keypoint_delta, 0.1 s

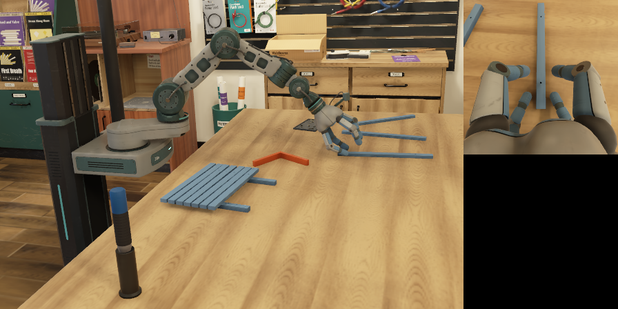R 376 598 1803, 64 75 -17, -68 47 -56, 63, tips 0 -41 158, 41 0 158, 0 41 158, -41 0 158. Base. Camera 1400, -2 32 95, 100 5 0

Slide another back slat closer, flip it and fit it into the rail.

R499508500496503498504498504t500504499i496500499m500495499r504500499 B500500500
